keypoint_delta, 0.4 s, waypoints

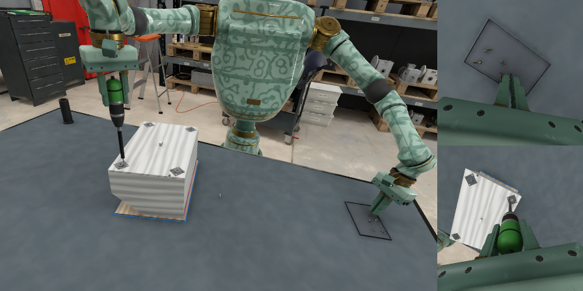R -229 228 566, 1 100 0, -81 0 -59, 34. L 578 542 587, -20 98 -5, -25 0 97, 6. Base. Camera 574, 5 51 86, 100 -10 0

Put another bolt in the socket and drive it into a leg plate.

R501501501491501493507500505 L489509498499500505501500496
